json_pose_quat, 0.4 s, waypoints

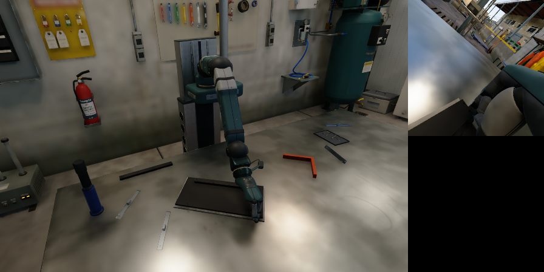R 803 -200 12, 30 -8 -95, 91 -27 31, 0, tips 21 44 80, 17 50 125, 6 44 74. Base. Camera 1212 -543 600, -81 35 -47, 42 91 -5
{"arm": {"position": [0.803, -0.200, 0.012], "rotation": [0.124, 0.791, 0.591, 0.096], "gripper": 0.000, "thumb": [0.021, 0.044, 0.080], "index": [0.017, 0.050, 0.125], "middle": [0.006, 0.044, 0.074]}, "base": [0.000, 0.000, 0.000]}

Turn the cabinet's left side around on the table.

{"arm": {"position": [0.793, -0.192, 0.012], "rotation": [0.123, 0.789, 0.594, 0.096], "thumb": [0.021, 0.044, 0.081], "index": [0.017, 0.047, 0.124]}}
